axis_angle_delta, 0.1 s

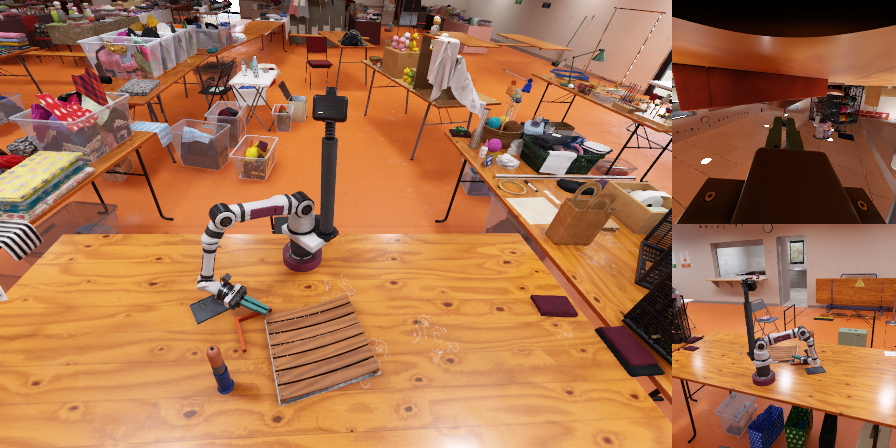R 310 138 64, -34 94 -11, -94 -33 6, 6. Camera 667 728 979, -61 -50 -62, -66 75 5

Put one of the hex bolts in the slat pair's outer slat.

position: 0.0 0.0 -0.3; rotation: -0.70 -0.71 0.08 0.3; gripper: 0.0
